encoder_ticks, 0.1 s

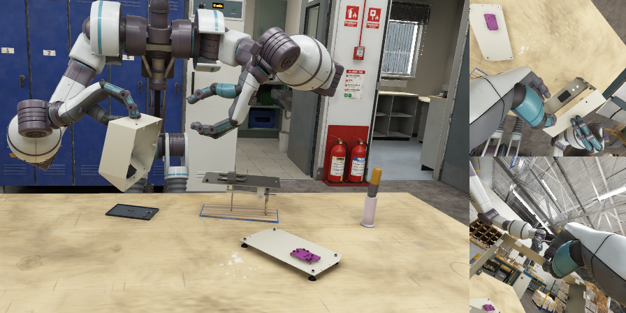R joints 33 25 -8 107 118 -54 -72, 648 -72 358, 33 87 -37, 3 38 92, 0, tips 21 49 152, 30 65 154, 6 66 153. L joints 89 47 -66 93 113 -83 107, 687 89 381, -37 -90 -25, -19 -19 96, 44, tips 21 -26 153, 29 -90 155, 6 -90 155. Torso joints 518. Base. Camera 1734 -21 532, -95 19 -24, 18 98 6
2425,2330,1960,3267,3396,1433,1225,0,21,49,152,30,65,154,6,66,153,3060,2583,1296,3102,3329,1105,3267,44,21,-26,153,29,-90,155,6,-90,155,518,0,0,2048

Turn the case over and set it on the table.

2449,2244,1965,3217,3457,1396,1159,0,23,64,146,29,55,150,6,65,151,3045,2595,1300,3126,3351,1176,3320,44,21,-26,153,29,-90,155,6,-90,155,518,0,0,2048
